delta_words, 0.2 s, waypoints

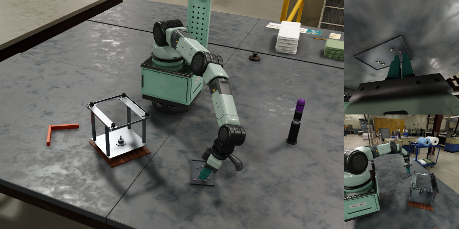R 160 991 1165, -36 93 11, -30 -1 -95, 10. Camera 1026, 2 53 85, 100 -4 0

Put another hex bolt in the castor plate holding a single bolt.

R down 1 tipaway 0
